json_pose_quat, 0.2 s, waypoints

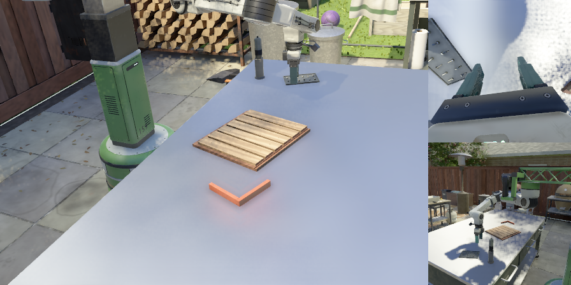R 697 163 830, 0 -3 -100, 24 -97 3, 67. Base. Camera 1254 -1514 1559, -44 75 -50, 89 45 -10
{"arm": {"position": [0.697, 0.163, 0.830], "rotation": [0.016, 0.993, 0.120, -0.001], "gripper": 0.067}, "base": [0.000, 0.000, 0.000]}

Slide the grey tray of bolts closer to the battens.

{"arm": {"position": [0.690, 0.216, 0.829], "rotation": [0.007, 0.987, 0.163, 0.001]}}
